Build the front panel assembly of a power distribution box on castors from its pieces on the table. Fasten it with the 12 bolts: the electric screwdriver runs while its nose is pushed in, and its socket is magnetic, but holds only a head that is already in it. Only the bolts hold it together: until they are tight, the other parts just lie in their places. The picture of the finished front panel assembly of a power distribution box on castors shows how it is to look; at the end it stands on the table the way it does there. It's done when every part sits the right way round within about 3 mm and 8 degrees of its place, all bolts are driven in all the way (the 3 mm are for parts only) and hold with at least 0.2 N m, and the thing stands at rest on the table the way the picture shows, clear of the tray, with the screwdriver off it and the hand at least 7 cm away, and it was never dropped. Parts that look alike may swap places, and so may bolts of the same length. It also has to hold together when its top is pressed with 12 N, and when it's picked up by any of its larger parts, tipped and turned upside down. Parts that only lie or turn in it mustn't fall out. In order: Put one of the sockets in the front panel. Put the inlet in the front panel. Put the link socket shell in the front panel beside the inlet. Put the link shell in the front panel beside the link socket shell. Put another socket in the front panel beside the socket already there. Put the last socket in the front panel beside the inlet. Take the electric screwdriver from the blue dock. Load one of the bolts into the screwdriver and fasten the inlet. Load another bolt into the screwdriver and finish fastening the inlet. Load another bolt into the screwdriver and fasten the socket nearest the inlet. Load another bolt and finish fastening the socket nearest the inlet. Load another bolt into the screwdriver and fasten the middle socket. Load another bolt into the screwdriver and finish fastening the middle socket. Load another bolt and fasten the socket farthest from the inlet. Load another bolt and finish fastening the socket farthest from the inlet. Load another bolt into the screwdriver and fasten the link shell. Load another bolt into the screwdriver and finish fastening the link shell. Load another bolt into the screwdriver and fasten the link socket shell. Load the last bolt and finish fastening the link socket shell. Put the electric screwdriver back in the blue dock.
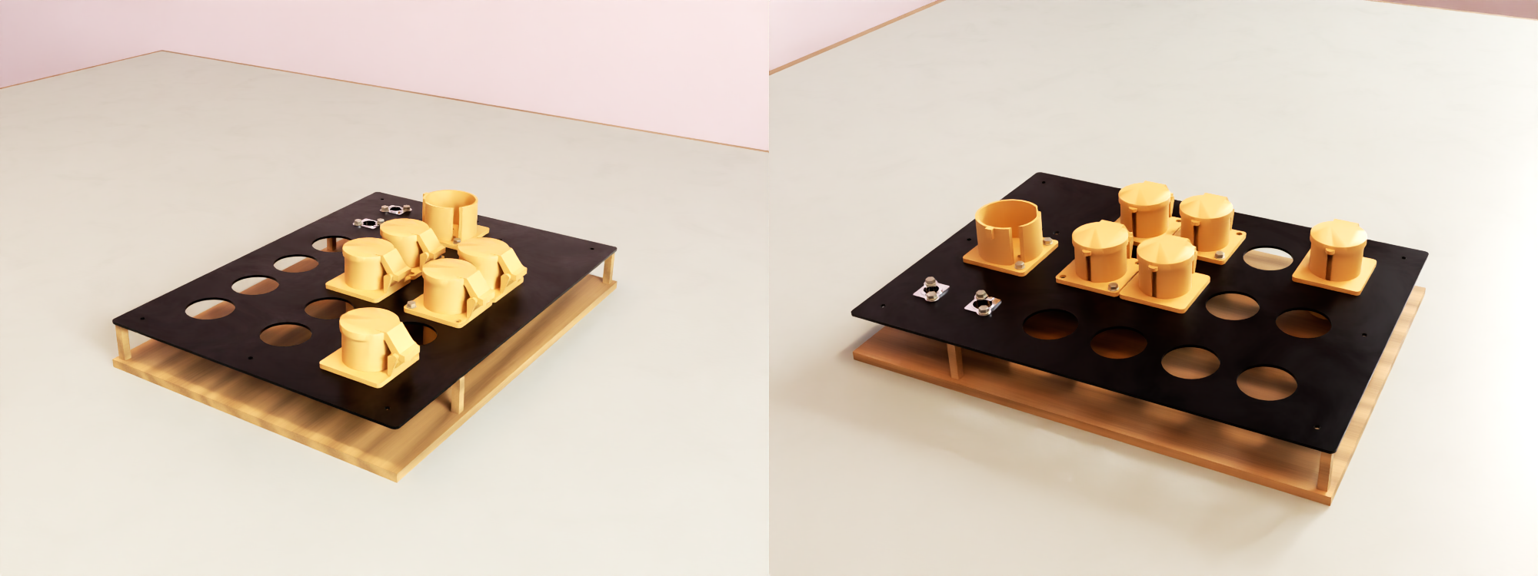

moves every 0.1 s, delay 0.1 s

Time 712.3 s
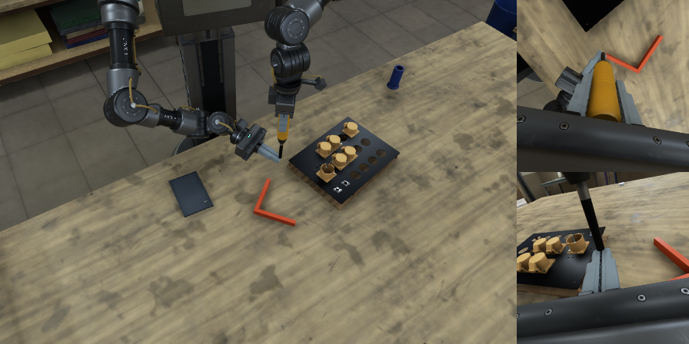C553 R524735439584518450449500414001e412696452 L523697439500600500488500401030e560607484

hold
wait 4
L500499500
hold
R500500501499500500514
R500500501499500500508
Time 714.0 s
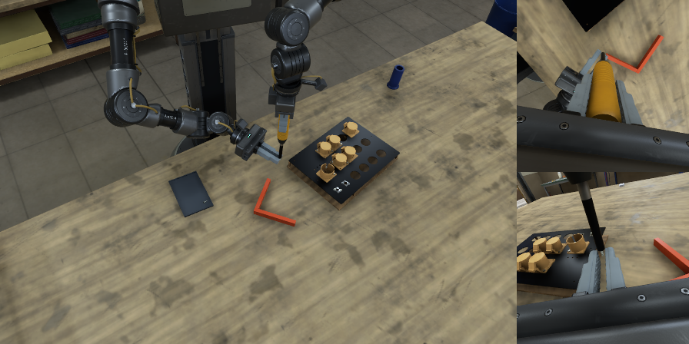C553 R524735439585518450449500414009e412696452 L523697439500600500488500401030e560607484

L500495501
L500492500
L499491500
L499491500
L499492501
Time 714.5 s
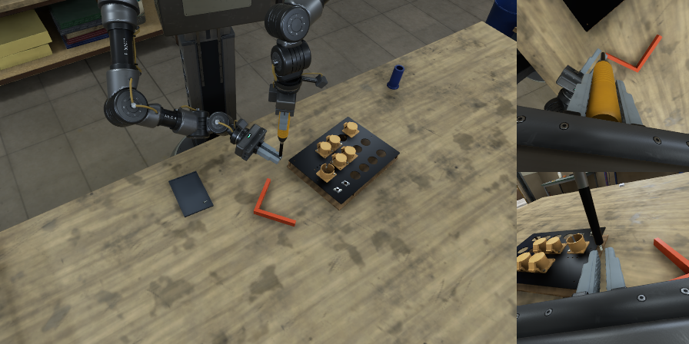C553 R524735439585518450449500414009e412696452 L523695439500600500488500401030e560605484

hold
hold
hold
hold
hold
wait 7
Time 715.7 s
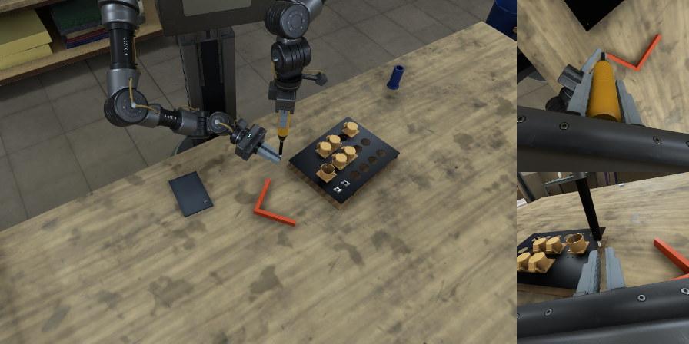C553 R524735439585518450449500414009e412696452 L523693439500600500488500401030e560604485

hold
hold
hold
hold
hold
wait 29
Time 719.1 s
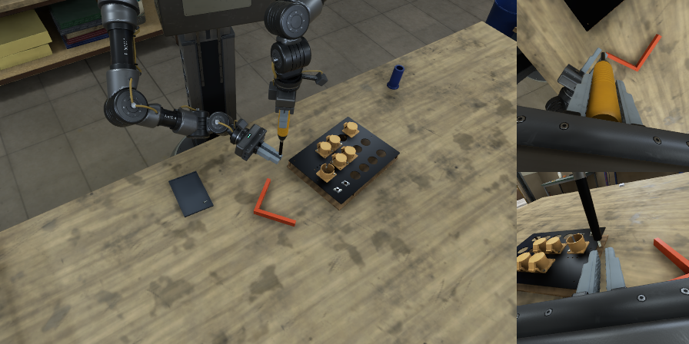C553 R524735439585518450449500414009e412696452 L523693439500600500488500401030e560604485

hold
hold
hold
hold
hold
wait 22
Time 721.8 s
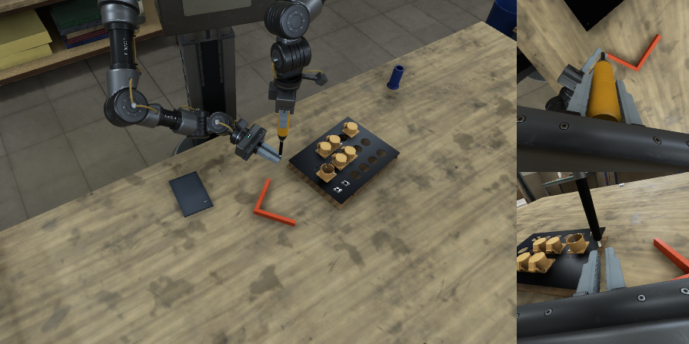C553 R524735439585518450449500414009e412696452 L523693439500600500488500401030e560604485

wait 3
R498499501 L502498500
R494498503 L507498499
R488498505502499500500 L515498498
R482499505508499500500 L526498496e512497506
R478501502513498501500 L536500494
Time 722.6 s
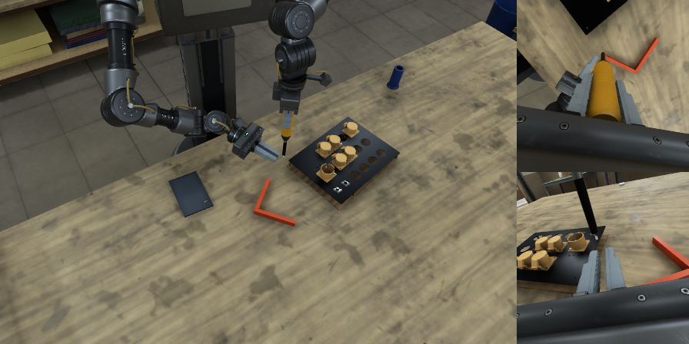C553 R521735440585519451449501414009e410696452 L527693438500600500488500401030e561604485

R480503497518497501500 L545503493
R482505493521497502500 L550506492
R484506491523497502500 L553507491
R484506491523497503500e481469485 L553507491
R483505491523498503500 L553508492
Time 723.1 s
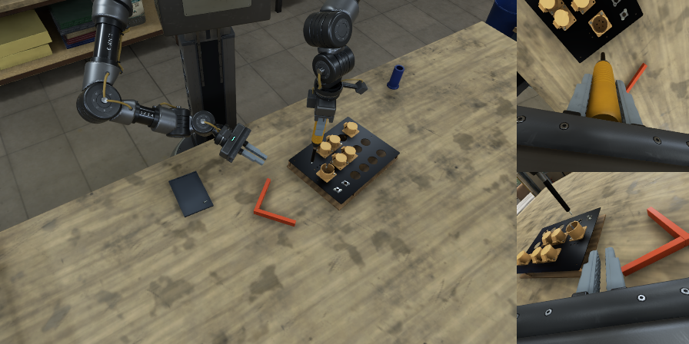C553 R511737438586535463453529417009e397686446 L550696434500600500488500401030e571606488

R483505491522500504500 L553508493
R483505491522502505500 L552508493
R484505491521504505500 L546509493
R483505491521506506500e494478492 L536515494
R483506492521507507500 L522520497
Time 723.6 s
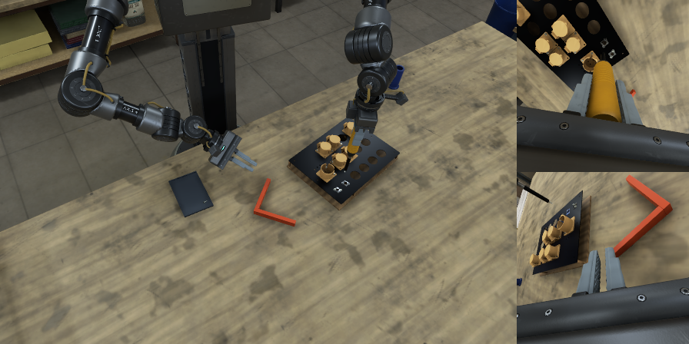C553 R503739434583551477448554434009e390674441 L575700429500600500488500401030e577611490

R483505492520508508500 L510522499e506522497
R484504492519510509500 L503521500
R485504492518511510500 L499517501
R486504492517511510500 L498512500
R485504492516512510500 L499508500
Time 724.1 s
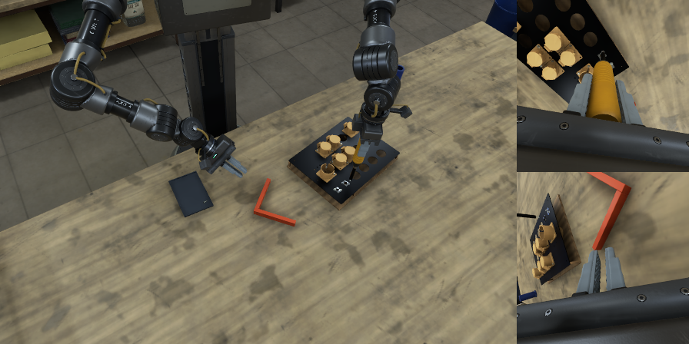C553 R495742430571568484432563464009e389665438 L579711429500600500488500401030e579621488

R485505493515513510500 L499505500
R485505493514514511500
R486504493514515510500
R486503492513516510500 L500499501
R485504493512517510500
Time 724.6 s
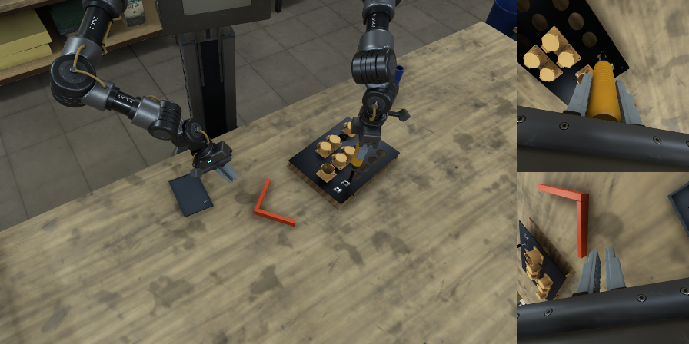C553 R488744426556582489417556498009e392659436 L579713429500600500488500401030e579622488

R486503493511517510500
R486503494510518510500 L500499500
R486503493509518510500e515491496
R486503493508519510500
R487503493507519510500
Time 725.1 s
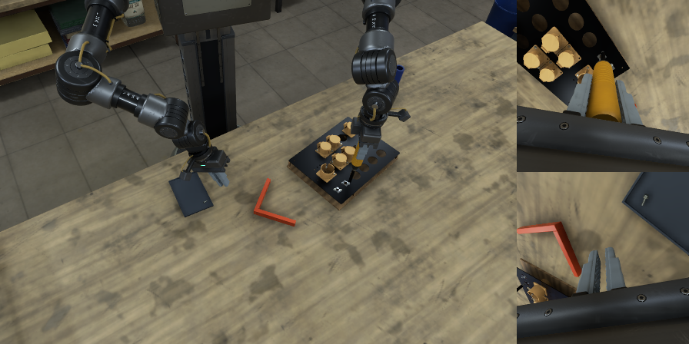C553 R481746422538592490414539533009e397655435 L579713429500600500488500401030e579623488

R488502493507519510500
R488503494507519510500
R487502494506520510500
R487503495506520510500
R487503494506519510500
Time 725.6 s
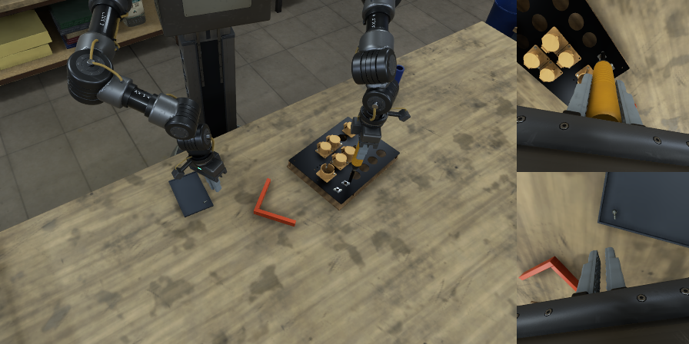C553 R474748419520598492426520564009e405654434 L579713429500600500488500401030e579623488

R488503495506519510500
R488505495506519510500
R489509496505517509500
R491512496504514507500
R494513498
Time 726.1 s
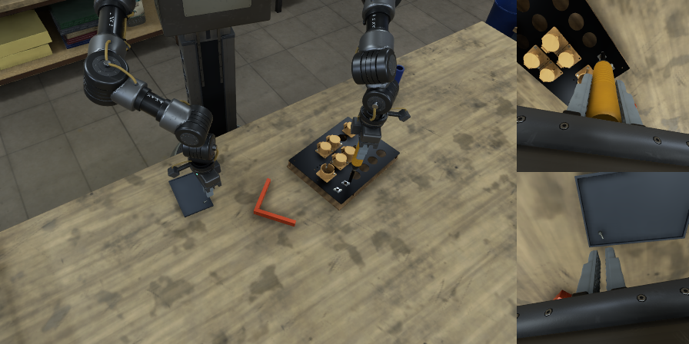C553 R469751417503600498448503585009e414655434 L579713429500600500488500401030e579623488

R498512500
R499507500500500501500
hold
R500499500500500500500
hold
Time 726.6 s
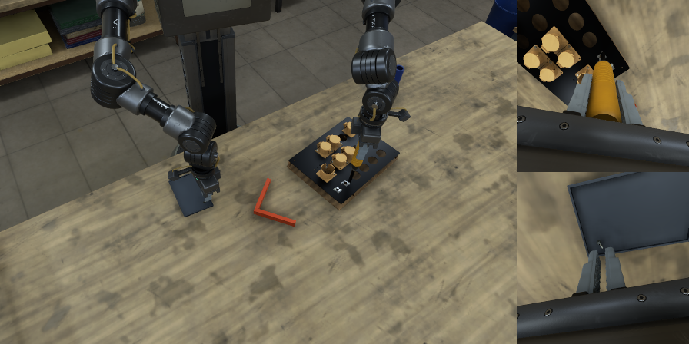C553 R468755416500600500451500587009e417658435 L579713429500600500488500401030e579623488

hold
hold
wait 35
R498501499500501500500 L498500501
R495503497500502500500 L497502501
R491505494500503500500 L498503501
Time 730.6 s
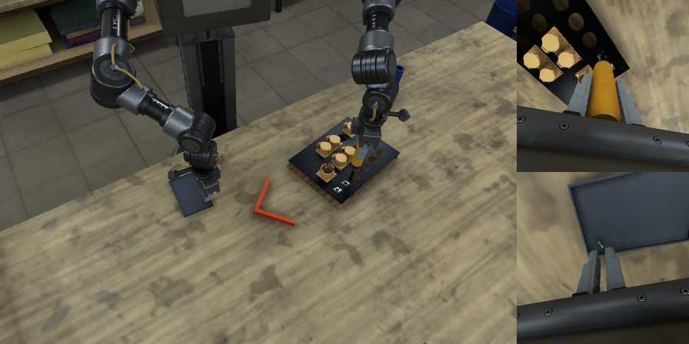C553 R468755416500600500452500587009e417658435 L579713429500600500488500401030e579623488

R489506493500504499500
R491506495 L500500500
R495506497 L501499500
R499505499e503500501
R500504500
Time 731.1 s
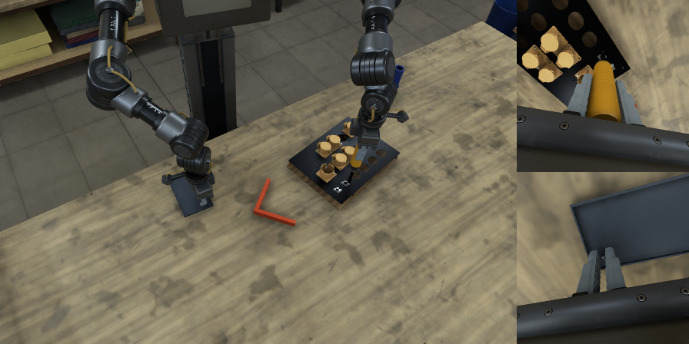C553 R464758413501600500456500590009e414659435 L578714429500600500488500401030e579624488

R501504500
R500505500500501500500
R500503500
hold
hold
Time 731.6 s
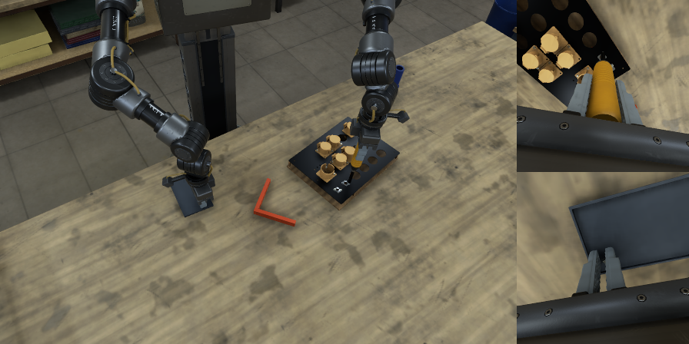C553 R464760413501600500456500590009e415660435 L578715429500600500488500401030e579624488

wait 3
R499500500500500500497
L499501500
L499502500
L499503500
L500503501
hold
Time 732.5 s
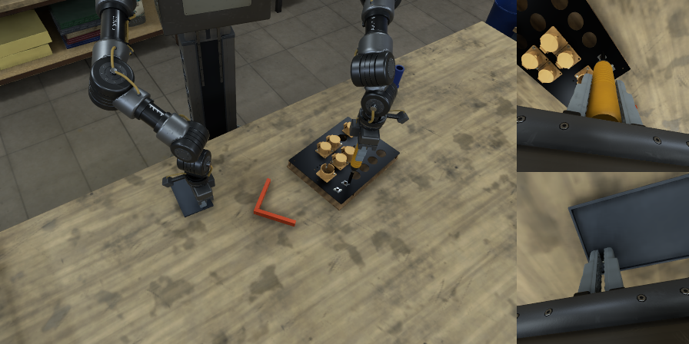C553 R464760413501600500456500590006e415660435 L578715429500600500488500401030e579624487

hold
R499499500
R497499500
R496500499
R497501499500500500504
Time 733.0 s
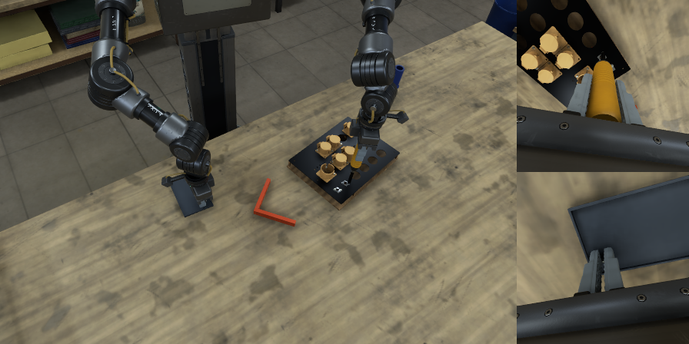C553 R463760413501600500456500590006e414660435 L578715429500600500488500401030e579624488

hold
hold
hold
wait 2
R500499500
R500497500
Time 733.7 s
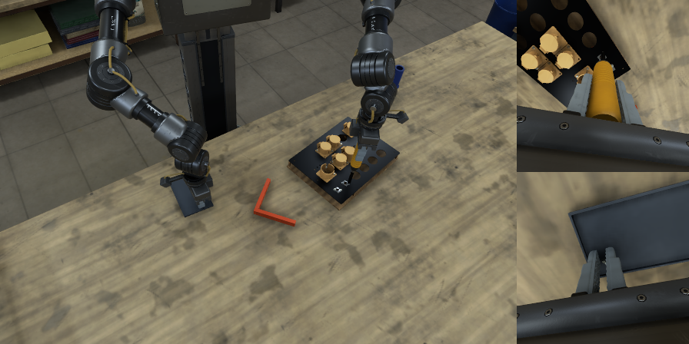C553 R462760413501600500456500590010e414660435 L578715429500600500488500401030e579624488

R501494501
R505491503
R509489505
R511489506
R509491505
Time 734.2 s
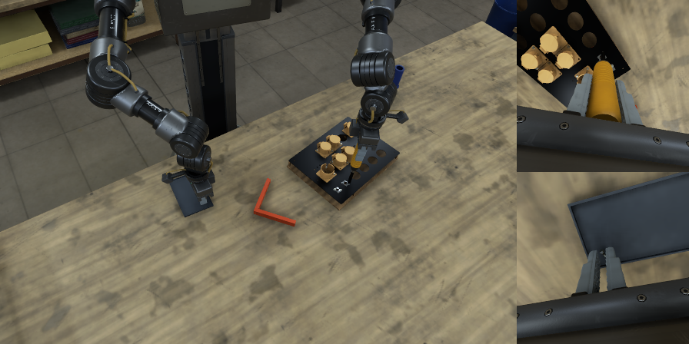C553 R464756415501600500456501590010e414658435 L578715429500600500488500401030e579624488

R506495504
hold
hold
hold
hold
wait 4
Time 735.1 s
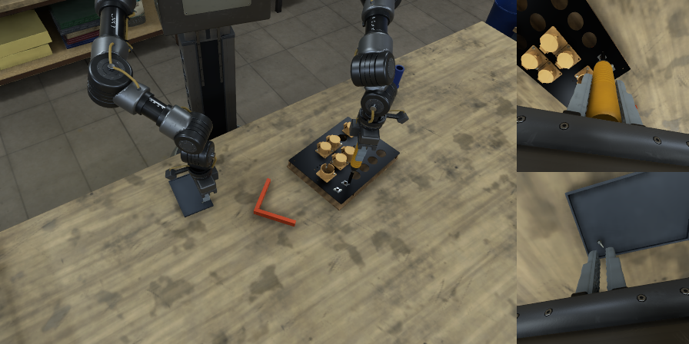C553 R466754416501600500456500590010e415657435 L578715429500600500488500401030e579624488

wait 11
R500500500500499500500
R500502500500497500500
R500505500500495500500
R500508500500492500500
R500509501500489501500
R500508501500491501500
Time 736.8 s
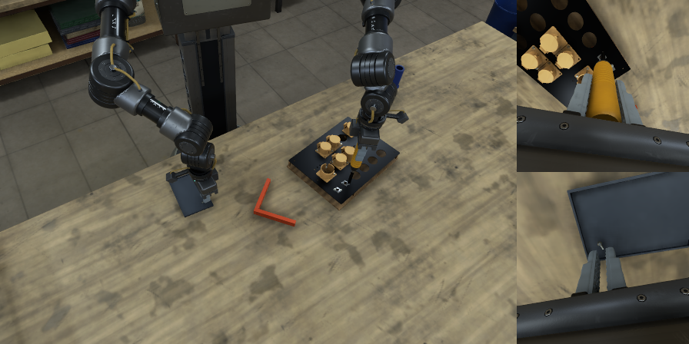C553 R466756416501600500449500586010e416658435 L578715429500600500488500401030e579624488

R500507500500494500500
R500505499
R500504500
R500504500
R500504500
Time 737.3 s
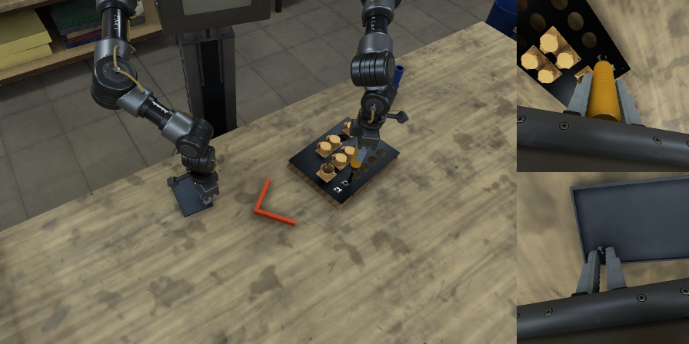C553 R466759416501600500442500582010e417659435 L578715429500600500488500401030e579624488

hold
L500503500
hold
hold
hold
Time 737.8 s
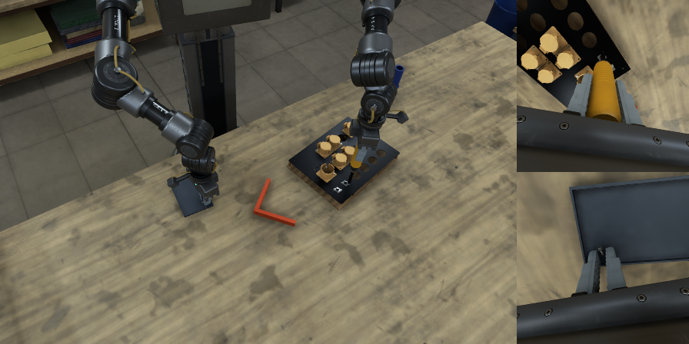C553 R466760416500600500442500582010e417660436 L578715429500600500488500401030e579624488

R500502500500500500490
hold
hold
hold
hold
hold
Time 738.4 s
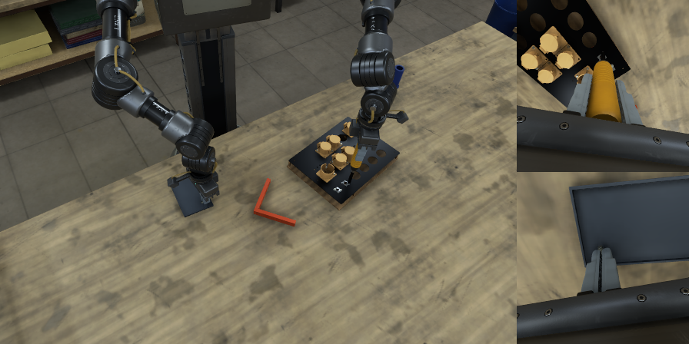C553 R466760416500600500442500582001e417660436 L578715429500600500488500401030e579624488

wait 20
R500501500
R500497500 L500504500
R500491500 L500505500
R502481500499498499500 L500505500
R504473501499496498500 L500505500
R507474502497491496500
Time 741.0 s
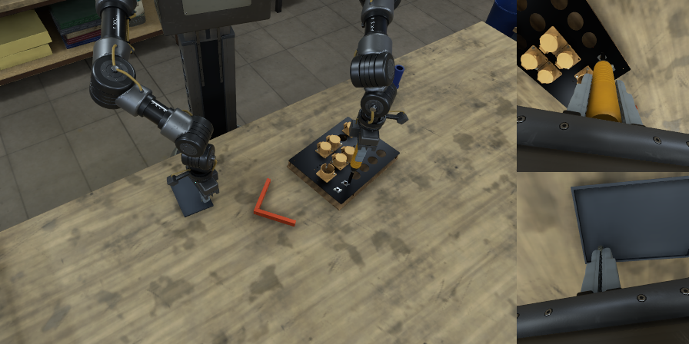C553 R466756416501600500442501581001e416658435 L578716429500600500488500401030e579624487

R511482503496486493500 L501506501
R514490504495482491500e484491497
R515495505494481490500
R515497506494481490500 L500505500
R515497506494481490500
